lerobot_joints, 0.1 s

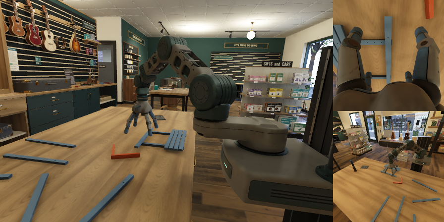R joints -2 47 49 78 0 54 1, 561 -325 90, 0 0 -100, 70 -72 0, 160, tips 0 -93 158, 94 0 157, 0 93 157, -94 0 157. Torso joints 593. Base. Camera 277 583 398, 16 -96 -21, -99 -17 4
{"j1.pos": -2.3, "j2.pos": 46.9, "j3.pos": 48.6, "j4.pos": 77.6, "j5.pos": 0.0, "j6.pos": 53.8, "j7.pos": 0.8, "grip.pos": 100, "thumb_x.pos": 0.0, "thumb_y.pos": -93.2, "thumb_z.pos": 157.7, "index_x.pos": 93.8, "index_y.pos": 0.0, "index_z.pos": 157.3, "middle_x.pos": 0.0, "middle_y.pos": 92.6, "middle_z.pos": 157.4, "ring_x.pos": -94.0, "ring_y.pos": 0.0, "ring_z.pos": 157.0, "t1.pos": 593.4, "forward.pos": 0.0, "left.pos": 0.0, "turn_left.pos": 0.0}

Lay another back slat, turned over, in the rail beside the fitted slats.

{"j1.pos": -2.3, "j2.pos": 46.9, "j3.pos": 48.6, "j4.pos": 77.6, "j5.pos": 0.0, "j6.pos": 53.8, "j7.pos": 0.8, "grip.pos": 100, "thumb_x.pos": 0.0, "thumb_y.pos": -86.7, "thumb_z.pos": 157.7, "index_x.pos": 87.2, "index_y.pos": 0.0, "index_z.pos": 157.4, "middle_x.pos": 0.0, "middle_y.pos": 87.1, "middle_z.pos": 157.4, "ring_x.pos": -86.5, "ring_y.pos": 0.0, "ring_z.pos": 158.0, "t1.pos": 593.4, "forward.pos": 0.0, "left.pos": 0.0, "turn_left.pos": 0.0}
